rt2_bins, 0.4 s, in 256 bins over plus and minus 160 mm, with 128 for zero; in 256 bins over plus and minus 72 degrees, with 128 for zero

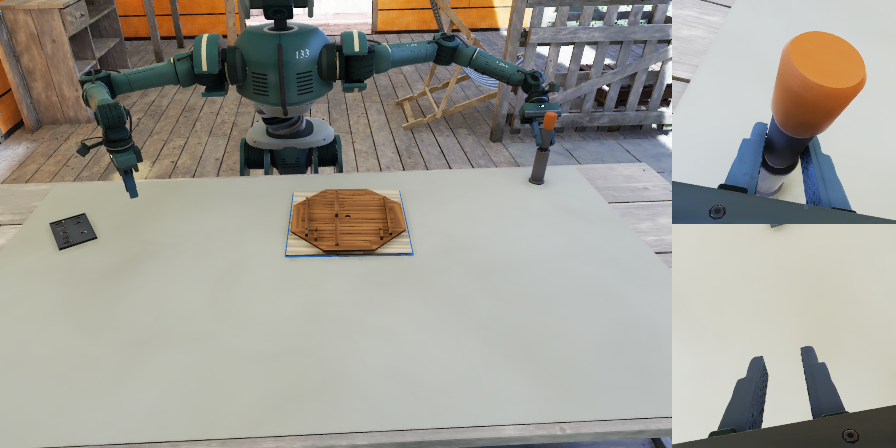R 400 -401 120, 0 0 -100, -87 -49 0, 30. L 214 777 135, 80 0 -60, 0 -100 0, 29. Base. Camera 1610 95 793, -83 3 -55, 5 100 -1

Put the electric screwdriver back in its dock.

0 128 128 128 128 128 128 187 128 128 126 128 128 128 124 128 128 128
